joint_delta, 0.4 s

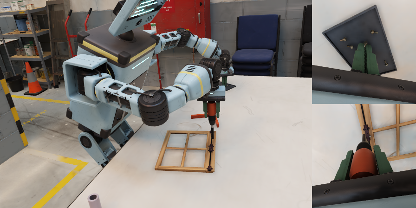R joints 106 21 -77 94 -98 101 150, 502 -64 193, 0 0 -100, -98 -21 0, 38. L joints 111 78 -120 65 -81 60 -81, 392 698 16, -5 9 -100, -92 -39 1, 2. Torso joints 421. Base. Camera 775 -1096 755, -41 81 -42, 91 41 -11

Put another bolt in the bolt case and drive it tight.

R501500501500501501500462 L513509506509487517504501 B500500500
